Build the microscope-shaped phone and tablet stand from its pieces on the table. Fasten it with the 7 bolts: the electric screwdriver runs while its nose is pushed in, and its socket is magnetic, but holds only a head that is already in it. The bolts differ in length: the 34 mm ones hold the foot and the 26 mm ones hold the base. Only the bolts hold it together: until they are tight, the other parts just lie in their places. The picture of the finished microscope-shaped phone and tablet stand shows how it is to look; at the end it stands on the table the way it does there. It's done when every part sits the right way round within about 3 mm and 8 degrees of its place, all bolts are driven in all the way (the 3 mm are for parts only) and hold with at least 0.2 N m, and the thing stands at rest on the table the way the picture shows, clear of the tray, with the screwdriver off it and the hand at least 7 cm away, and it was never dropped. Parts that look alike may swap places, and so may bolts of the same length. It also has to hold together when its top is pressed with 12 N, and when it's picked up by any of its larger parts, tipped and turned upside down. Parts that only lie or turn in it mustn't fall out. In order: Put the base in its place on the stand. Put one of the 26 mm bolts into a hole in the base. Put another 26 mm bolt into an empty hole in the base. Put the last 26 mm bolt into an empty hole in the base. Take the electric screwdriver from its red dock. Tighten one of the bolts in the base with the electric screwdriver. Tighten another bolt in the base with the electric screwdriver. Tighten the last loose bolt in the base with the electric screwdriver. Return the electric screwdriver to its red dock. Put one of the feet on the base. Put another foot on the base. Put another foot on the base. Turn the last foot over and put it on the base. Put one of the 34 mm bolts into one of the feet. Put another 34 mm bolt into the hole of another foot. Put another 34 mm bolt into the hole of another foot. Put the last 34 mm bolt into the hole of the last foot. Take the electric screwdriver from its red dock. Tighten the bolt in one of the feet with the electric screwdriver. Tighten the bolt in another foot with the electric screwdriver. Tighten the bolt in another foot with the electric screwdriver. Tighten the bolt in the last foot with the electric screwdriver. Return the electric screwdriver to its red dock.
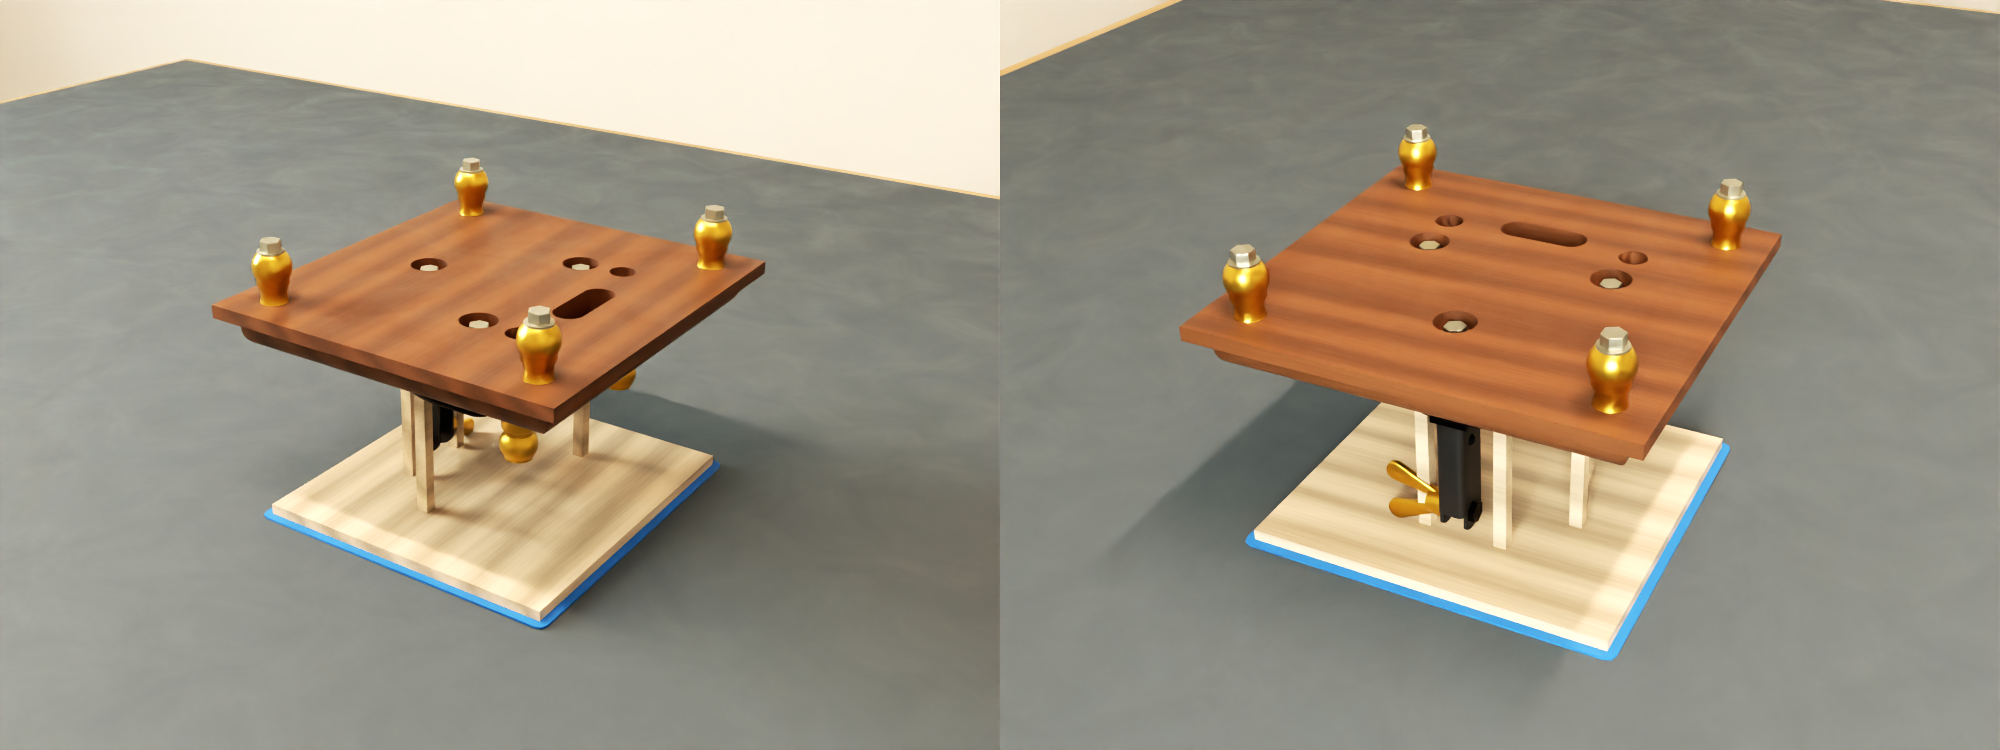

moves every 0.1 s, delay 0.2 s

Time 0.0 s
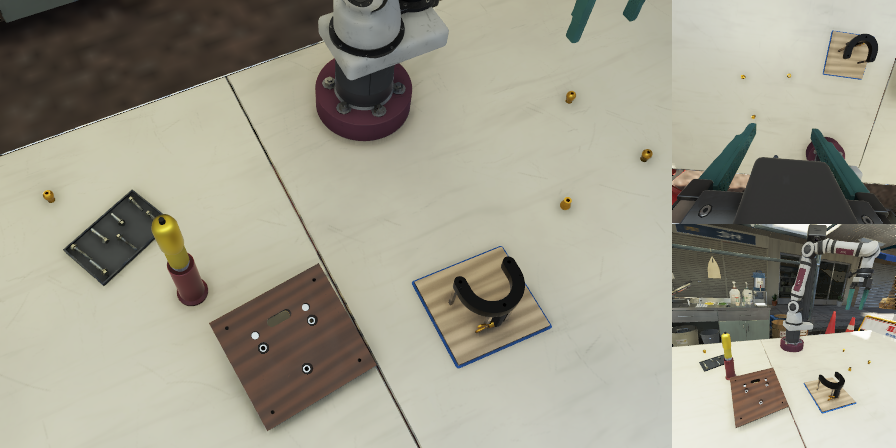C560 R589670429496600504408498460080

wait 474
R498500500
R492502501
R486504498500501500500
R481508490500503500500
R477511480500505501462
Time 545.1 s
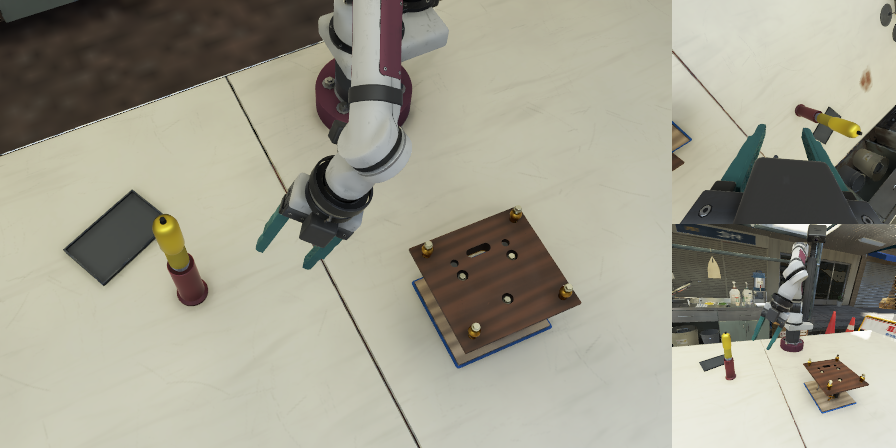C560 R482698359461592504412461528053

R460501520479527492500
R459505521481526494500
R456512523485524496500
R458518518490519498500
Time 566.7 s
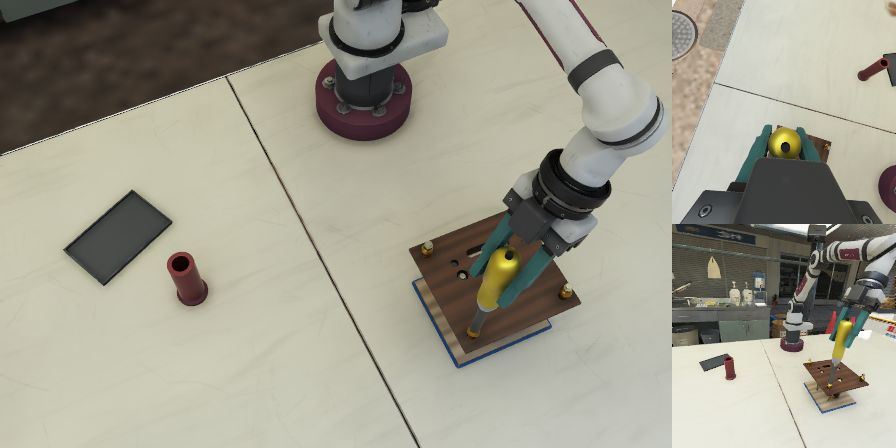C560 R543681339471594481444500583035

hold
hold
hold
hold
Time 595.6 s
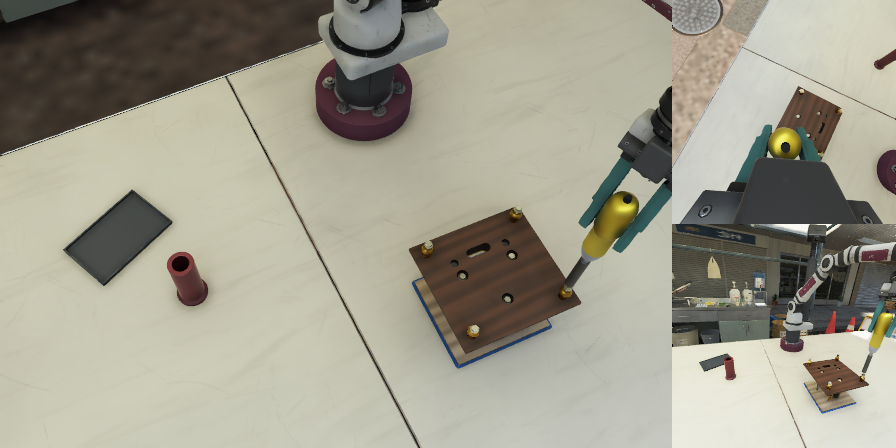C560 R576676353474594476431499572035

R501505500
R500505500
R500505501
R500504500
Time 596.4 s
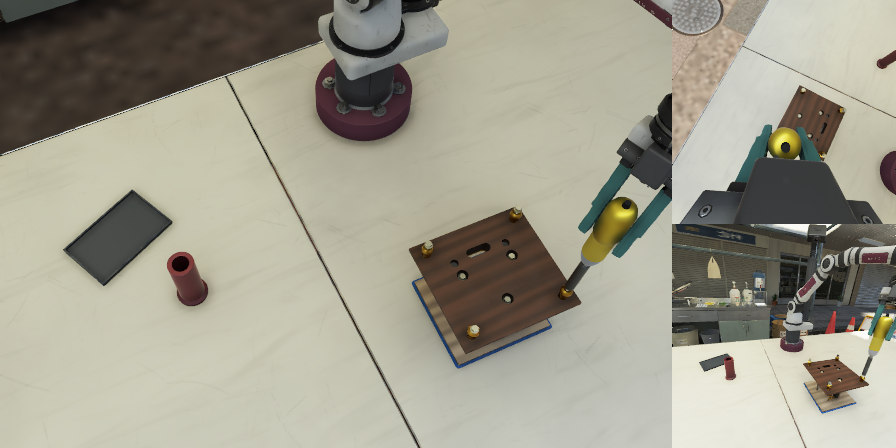C560 R576678353474594476431499572035

R500504501
hold
R500503500
R500503500
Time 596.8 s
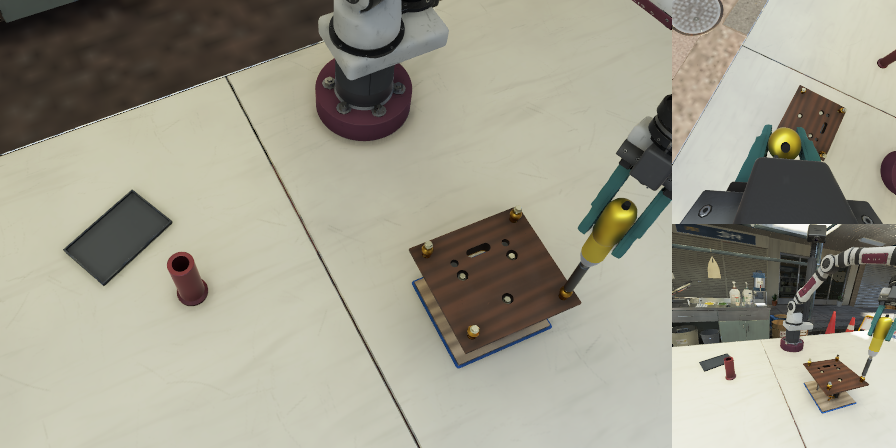C560 R576679353474594476431499572035

R500504500
hold
hold
R500503500
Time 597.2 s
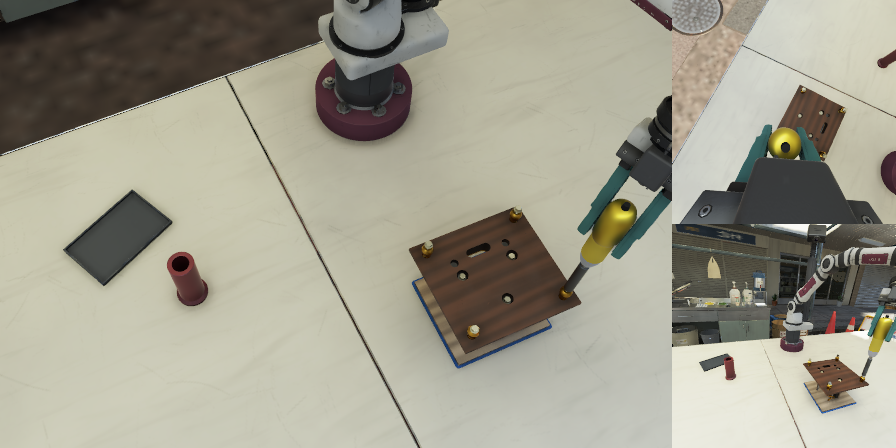C560 R576679353474594476431499572035

R500504500
hold
hold
hold
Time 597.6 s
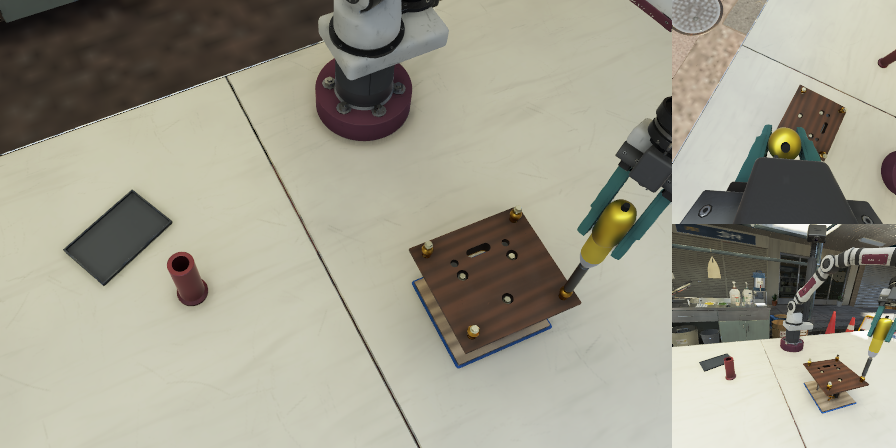C560 R576680353474594476431499572035

R500503500
hold
R500504500
hold
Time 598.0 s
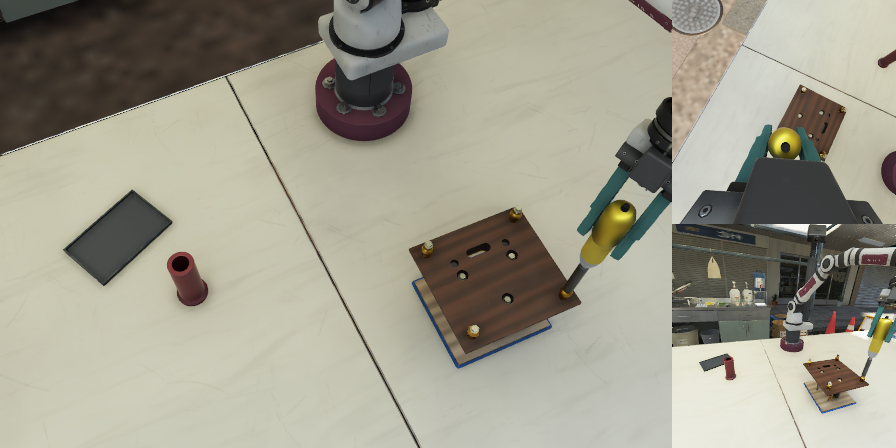C560 R576680353474594476431499572035

hold
hold
hold
R500504500
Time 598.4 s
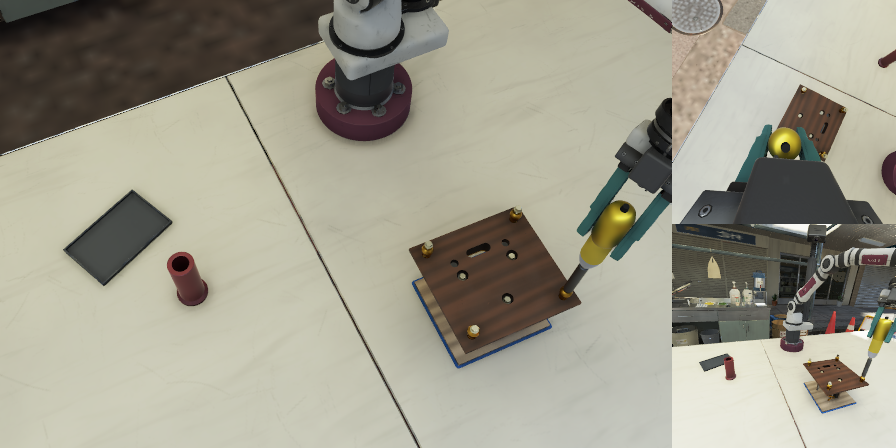C560 R576680353474594476431499572035

hold
hold
hold
hold
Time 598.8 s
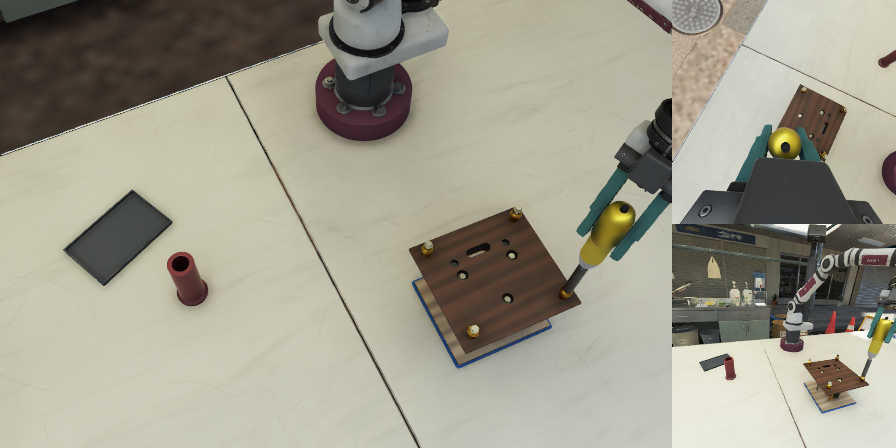C560 R576680353474594476431499572035

R500504500
hold
hold
hold
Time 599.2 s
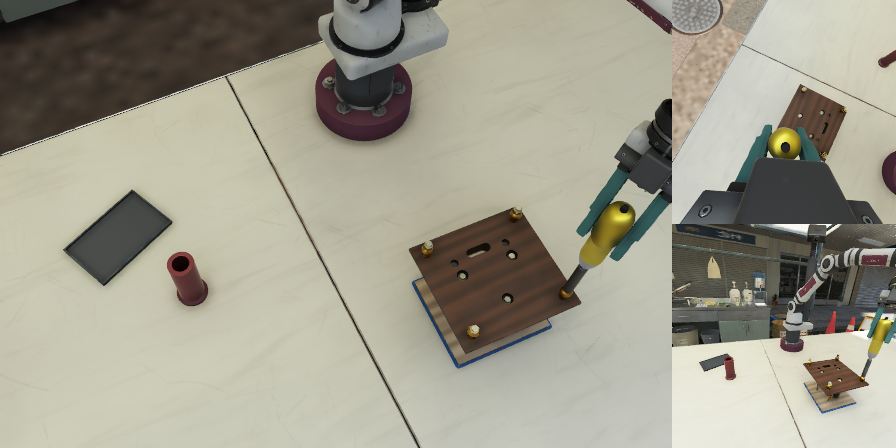C560 R576681353474594476431499572035

R500504500
hold
hold
hold
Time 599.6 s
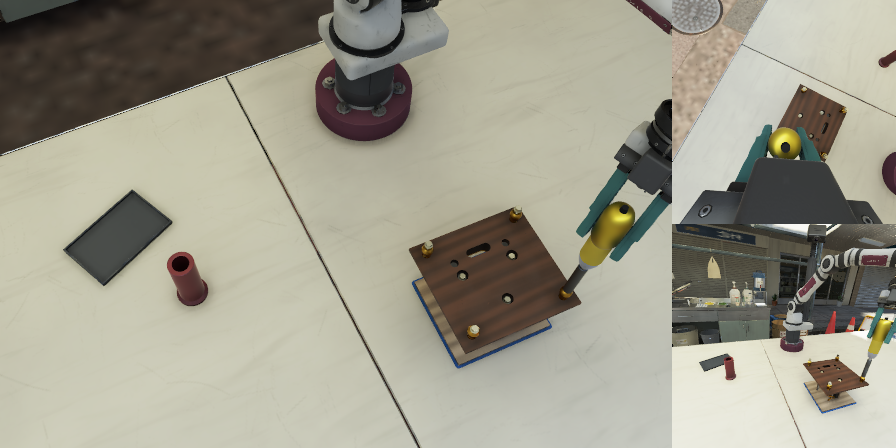C560 R576681353474594476431499572035

hold
R500504500
hold
hold
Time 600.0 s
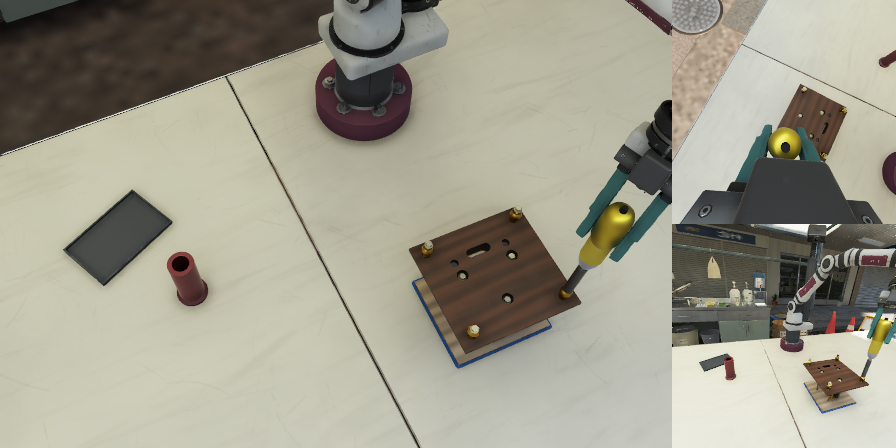C560 R576681353474594476431499572035

hold
R500504500
hold
R500504500
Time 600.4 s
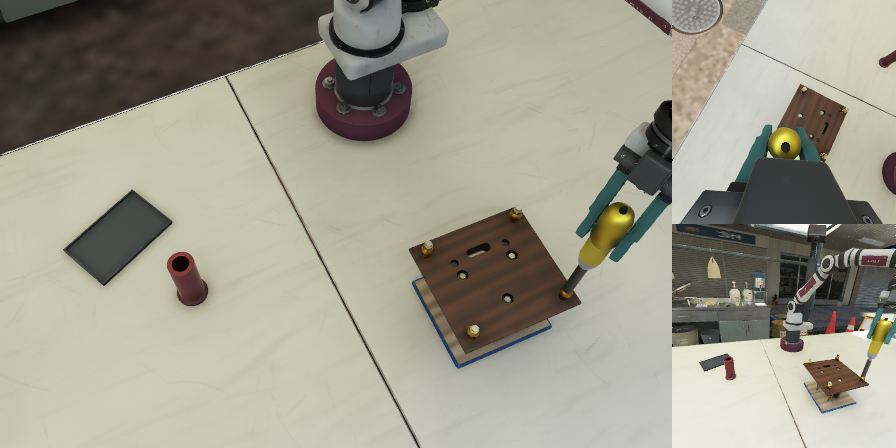C560 R576681353474594476431499572035

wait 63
R500498500
R500491501
R498483506
R495475513
R490475526
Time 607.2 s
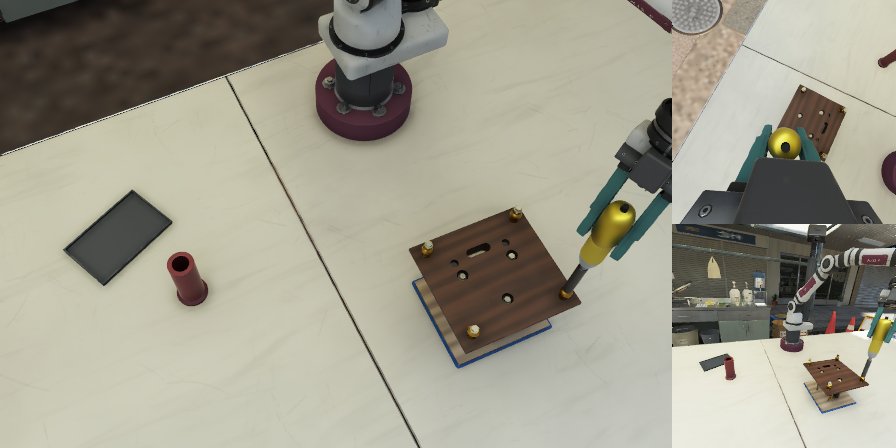C560 R576680353474594476431499572035

R487480538500501500500
R483486546
R480491547
R481498543
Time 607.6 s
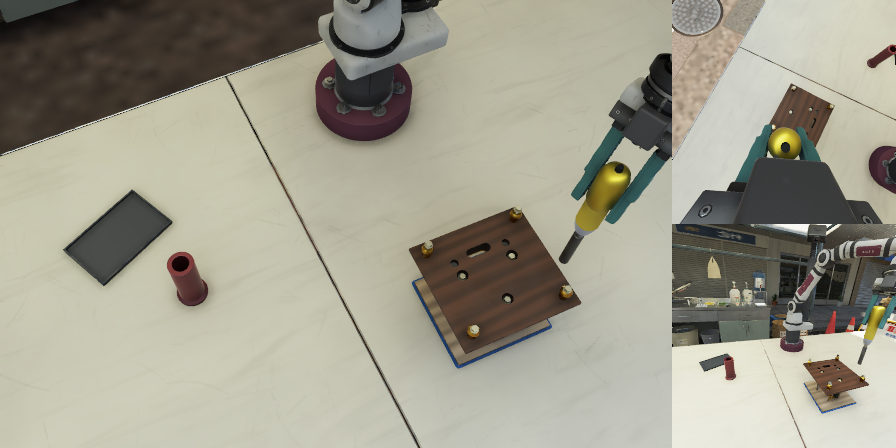C560 R573671362475594476431500572035

R484505536
R489510525501500501500
R492512516
R496512508501500500500
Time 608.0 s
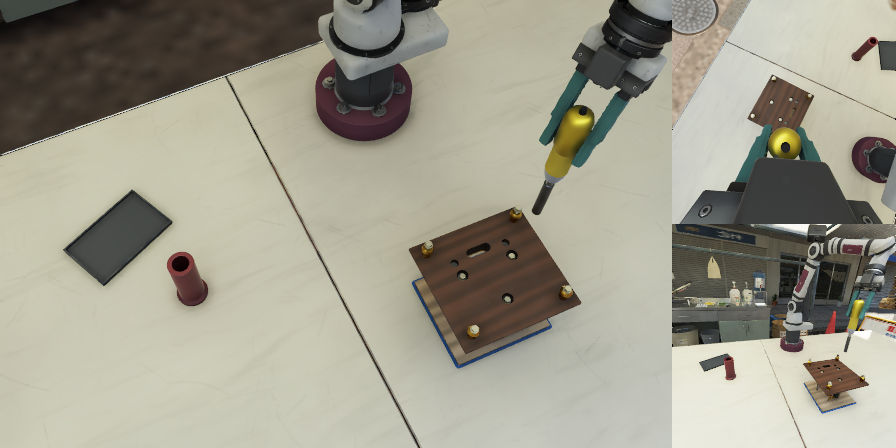C560 R566670379475594475431500572035

R499510502
R500506500
hold
hold
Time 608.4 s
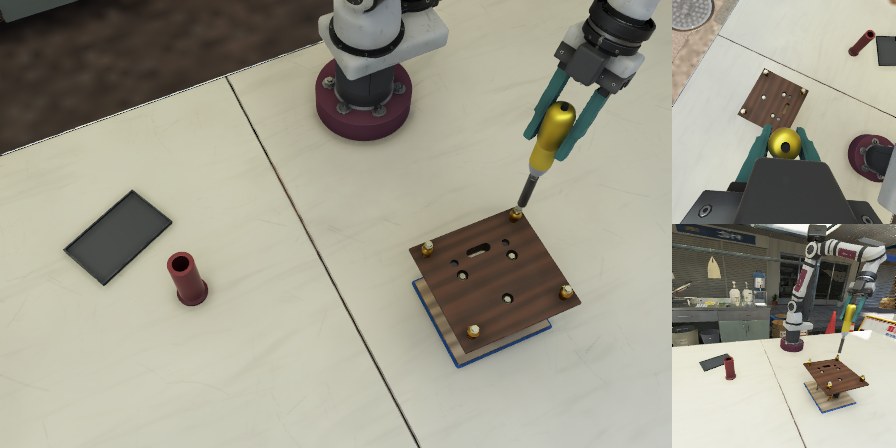C560 R564675383474594476431500572035

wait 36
R500500500
R499502500
R498503500
R498503500
